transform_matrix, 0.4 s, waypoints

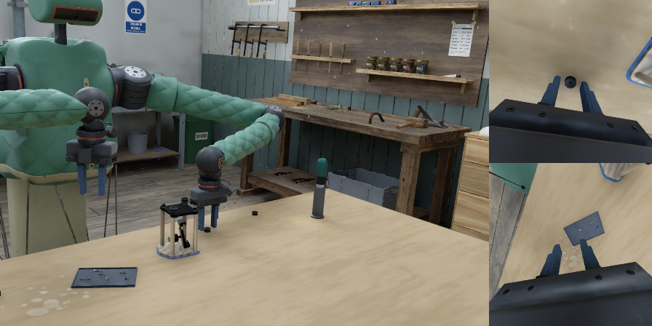R 579 -118 972, 0 0 -100, 70 71 0, 36. L 527 275 782, 0 0 -100, 0 -100 0, 38. Camera 1699 -584 1344, -74 63 -24, 64 77 5
right matrix: -0.710 0.704 0.001 0.579 0.704 0.710 -0.003 -0.118 -0.003 -0.002 -1.000 0.972; gripper: 0.036
left matrix: 1.000 0.002 -0.002 0.527 0.002 -1.000 -0.003 0.275 -0.002 0.003 -1.000 0.782; gripper: 0.038

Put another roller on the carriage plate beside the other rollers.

right matrix: -0.710 0.704 0.003 0.579 0.704 0.710 -0.003 -0.118 -0.004 0.000 -1.000 0.972
left matrix: 1.000 0.001 -0.002 0.526 0.001 -1.000 -0.003 0.275 -0.002 0.003 -1.000 0.772
